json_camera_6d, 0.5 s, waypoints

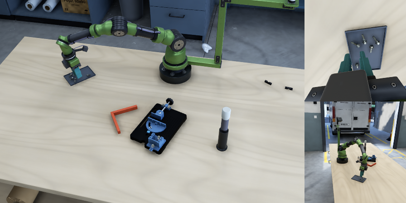R -394 -145 1957, 16 66 74, -59 -53 60, 23. Camera 1287, -5 -71 -70
{"arm": {"position": [-0.394, -0.145, 1.957], "rotation": [-0.789, 0.535, -0.303, -0.593, -0.532, 0.604], "gripper": 0.023}}

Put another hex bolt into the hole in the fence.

{"arm": {"position": [-0.418, -0.167, 1.986], "rotation": [-0.858, 0.467, -0.214, -0.484, -0.595, 0.642], "gripper": 0.023}}
